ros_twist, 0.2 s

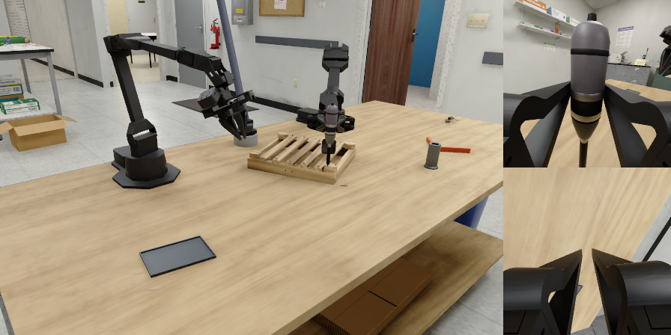R 402 -339 199, 40 15 -90, 78 46 42, 12. L 477 -51 189, 63 -77 12, -77 -64 0, 35. Camera 1199 -961 512, -71 59 -37, 64 77 0

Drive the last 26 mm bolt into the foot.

right_twist: {linear: {x: 0.000, y: 0.000, z: 0.000}, angular: {x: 0.00, y: 0.00, z: 0.00}}
right_gripper: {position: 0.012}
left_twist: {linear: {x: 0.000, y: -0.001, z: -0.003}, angular: {x: 0.02, y: 0.00, z: 0.00}}
left_gripper: {position: 0.025}
